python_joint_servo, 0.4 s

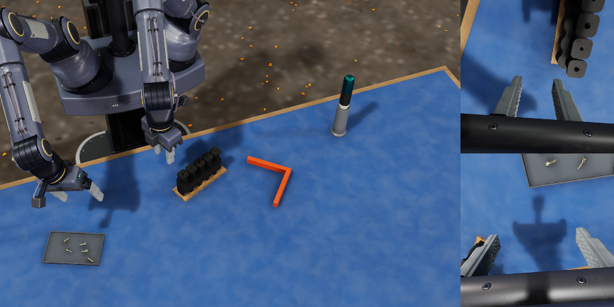R joints 11 40 2 74 -1 67 21, 554 -250 134, -2 35 -94, -50 -82 -29, 96. L joints -55 56 -44 83 19 61 127, 490 -9 130, 0 1 -100, 91 41 0, 38. Torso joints 455. Base. Camera 1579 -242 1469, -59 23 -77, 35 94 1
right.servo_j([0.188, 0.692, 0.030, 1.287, -0.017, 1.170, 0.363])
right.gripper.move(0.096)
left.servo_j([-0.959, 0.972, -0.771, 1.443, 0.337, 1.066, 2.218])
left.gripper.move(0.038)
torso.move(0.455)
base.move(0.000, 0.000, 0.000)

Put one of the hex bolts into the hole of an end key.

right.servo_j([0.039, 0.787, -0.118, 1.169, -0.253, 1.163, 0.496])
